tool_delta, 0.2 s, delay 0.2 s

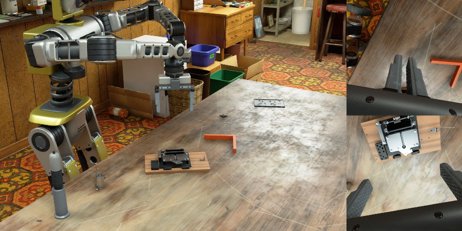R -6 619 1562, 0 100 -7, 100 1 8, 108. L 7 617 1912, 0 100 0, 97 0 -23, 9. Base. Camera 853, -1 38 92, 100 2 0

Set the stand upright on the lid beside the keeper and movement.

R500500504500500500500 L500500505500500500501 B500500500
